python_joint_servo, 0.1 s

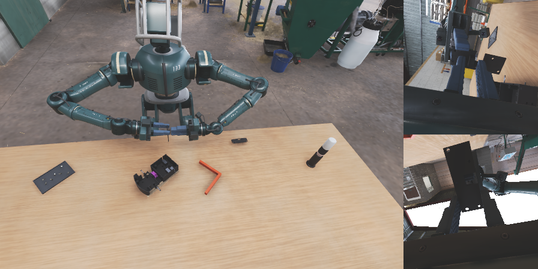R joints 77 56 -88 119 -27 26 102, 386 -10 191, 1 98 -19, -100 1 0, 32. L joints 94 52 -120 115 32 35 132, 386 20 173, -1 -100 0, 1 0 -100, 18. Torso joints 286. Base. Camera 1005 12 863, -64 15 -75, 16 99 6
right.servo_j([1.336, 0.972, -1.540, 2.081, -0.466, 0.462, 1.779])
right.gripper.move(0.032)
left.servo_j([1.638, 0.910, -2.096, 2.014, 0.554, 0.617, 2.298])
left.gripper.move(0.018)
torso.move(0.286)
base.move(0.000, 0.000, 0.000)

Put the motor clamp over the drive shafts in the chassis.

right.gripper.move(0.027)
left.servo_j([1.613, 0.882, -2.069, 2.012, 0.576, 0.587, 2.275])
